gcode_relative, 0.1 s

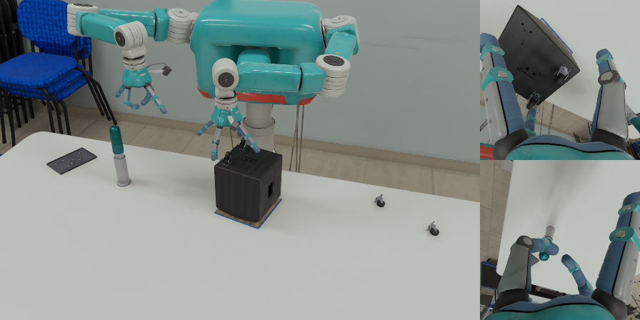R 403 -294 1060, 1 0 -100, 91 -42 1, 11, tips 0 -12 111, 97 0 108, 0 13 111, -96 0 108. L 462 -20 992, 0 0 -100, 95 -32 0, 126, tips 0 73 123, 96 0 109, 0 -73 123, -96 0 109. Base. Camera 1586 237 1693, -82 -16 -55, -19 98 -1

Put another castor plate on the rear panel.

T1 G91 G1 X0.0 Y0.0 Z0.0 A0.0 B0.0 C0.0 S11.2
T2 G91 G1 X-0.2 Y0.8 Z0.1
T2 M100 (thumb) 0.0 -3.9 -0.1
T2 M100 (middle) 0.0 4.3 0.5
